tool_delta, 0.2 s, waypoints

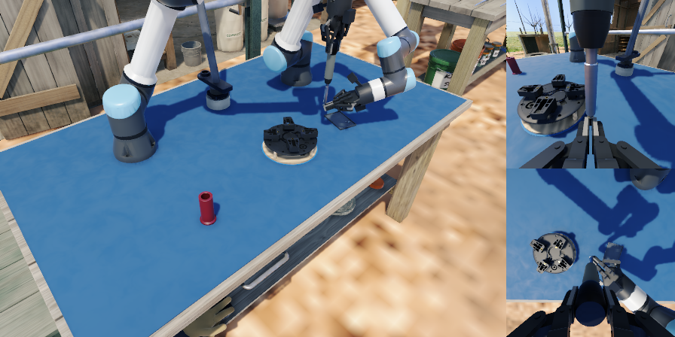R 264 454 1157, 0 100 -2, 75 1 66, 35. L 286 682 1156, -93 37 -2, -2 0 100, 3. Camera 788, 0 65 76, 100 0 0

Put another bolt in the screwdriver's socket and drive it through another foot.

R495499487500500500491 L500500500500500500501
